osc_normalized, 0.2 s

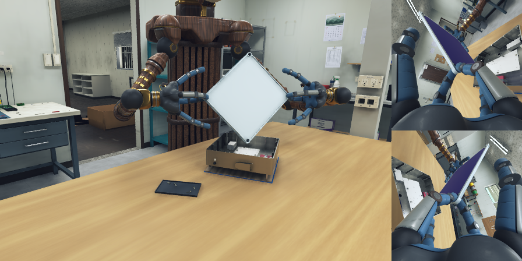R 670 -246 1061, 11 99 1, 92 -11 37, 0, tips 0 -11 178, 116 0 177, 0 8 177, -116 0 177. L 710 135 1060, -10 -100 1, -93 8 -36, 2, tips 0 10 178, 115 0 177, 0 -12 178, -116 0 176. Base. Camera 1654 -655 1198, -91 34 -25, 35 94 1

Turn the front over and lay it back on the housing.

[-0.002, 0.006, -0.073, -0.013, -0.233, 0.010, 1.00, 0.000, 0.000, 0.000, 0.000, 0.000, 0.000, 0.000, 0.000, 0.000, 0.000, 0.000, 0.000, 0.005, 0.003, -0.081, -0.024, -0.213, 0.000, 1.00, 0.000, 0.000, 0.000, 0.000, 0.000, 0.000, 0.000, 0.000, 0.000, 0.000, 0.000, 0.000, 0.000, 0.000, 0.000]
